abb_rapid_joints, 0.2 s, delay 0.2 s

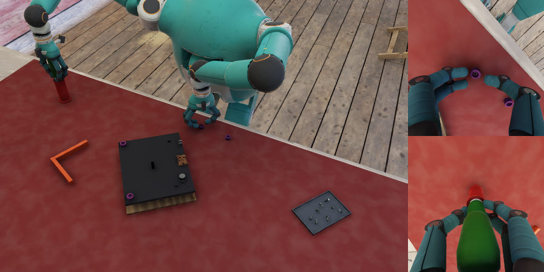R joints 87 122 -68 112 109 -76 -76, 385 -497 121, 1 0 -100, 1 100 0, 17, tips 0 -19 145, 12 19 146, -12 12 146. L joints 130 46 -104 141 -97 63 -110, 282 63 17, 0 0 -100, -62 78 1, 25, tips 0 22 129, 12 -21 131, -12 -21 131. Torso joints 363. Base. Camera 1147 494 918, -64 -31 -70, -44 90 1
T_ROB_R: MoveAbsJ [87.1,121.5,-68.1,111.6,109.0,-76.1,-76.2], vmax, fine, tool0;
T_ROB_R: g_MoveTo 17.4;
T_ROB_R: Set_thumb [0.0,-18.8,145.2];
T_ROB_R: Set_index [11.5,19.5,146.4];
T_ROB_R: Set_middle [-11.5,11.8,146.4];
T_ROB_L: MoveAbsJ [130.2,45.7,-104.2,140.9,-96.8,63.2,-109.9], vmax, fine, tool0;
T_ROB_L: g_MoveTo 25.1;
T_ROB_L: Set_thumb [0.0,21.6,129.2];
T_ROB_L: Set_index [11.5,-20.6,130.9];
T_ROB_L: Set_middle [-11.5,-20.5,130.7];
Set_torso [363.4];
Set_base [0.0,0.0,0.0];

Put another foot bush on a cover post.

T_ROB_R: MoveAbsJ [86.7,121.4,-68.7,111.7,108.7,-75.5,-76.2], vmax, fine, tool0;
T_ROB_R: g_MoveTo 2.8;
T_ROB_R: Set_thumb [0.0,5.0,134.3];
T_ROB_R: Set_index [11.5,0.5,139.4];
T_ROB_R: Set_middle [-11.5,-6.9,137.6];
T_ROB_L: MoveAbsJ [128.5,45.0,-105.1,140.5,-99.7,62.9,-108.9], vmax, fine, tool0;
T_ROB_L: g_MoveTo 24.9;
T_ROB_L: Set_thumb [0.0,21.7,129.2];
T_ROB_L: Set_index [11.5,-20.5,131.0];
T_ROB_L: Set_middle [-11.5,-20.7,130.9];
Set_base [0.0,0.1,0.0];
